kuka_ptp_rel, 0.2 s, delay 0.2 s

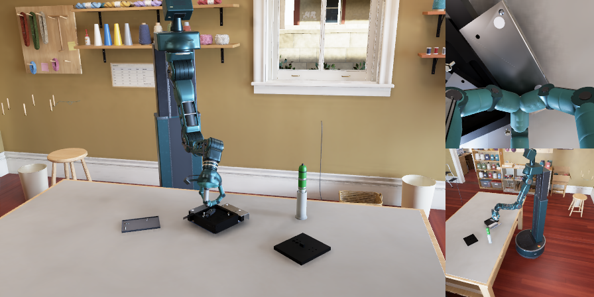R joints -8 17 91 -25 -77 -141, 529 18 806, 0 1 -100, -84 54 1, 0, tips 0 -8 136, 7 4 136, -6 3 136. Torso joints 668. Base. Camera 2050 -327 1548, -92 24 -30, 26 96 -3

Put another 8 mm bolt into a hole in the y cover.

PTP_REL {A1 0.03, A2 0.10, A3 0.68, A4 0.07, A5 -0.69, A6 -0.36}
